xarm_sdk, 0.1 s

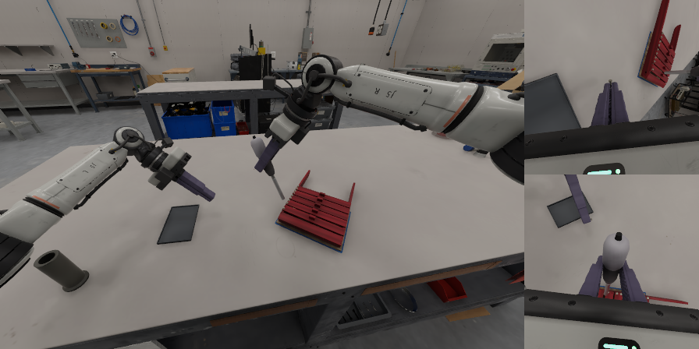R 587 15 198, 22 43 -88, 89 -45 0, 30. L 570 184 84, 2 -69 -72, 7 -72 69, 2. Base. Camera 158 3 460, 82 3 -57, 4 -100 0
right.set_servo_cartesian([586.7, 15.0, 197.7, 179.9, -28.6, 63.5])
right.set_gripper_position(196)
left.set_servo_cartesian([569.6, 184.5, 83.7, 136.4, 2.0, 3.6])
left.set_gripper_position(10)
base.move(0.0, 0.0, 0.0)

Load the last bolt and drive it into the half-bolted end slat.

right.set_servo_cartesian([591.0, 17.5, 211.9, 176.0, -29.5, 51.5])
right.set_gripper_position(130)
left.set_servo_cartesian([575.7, 168.7, 83.5, 131.0, -10.6, -7.3])
left.set_gripper_position(0)
base.move(0.0, 0.1, 0.0)
